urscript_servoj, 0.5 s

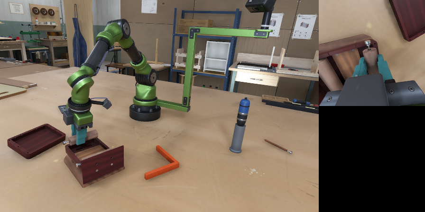R joints 4 40 15 84 -49 81 20, 463 -4 83, -11 -26 -96, -37 -88 29, 29. Camera 928 512 450, -85 -39 -35, -44 90 5
servoj([0.0679, 0.6966, 0.2620, 1.4707, -0.8468, 1.4151, 0.3518])
rq_move(176)

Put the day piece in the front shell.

servoj([0.0532, 0.7017, 0.2505, 1.5321, -0.8516, 1.2932, 0.4621])
rq_move(199)
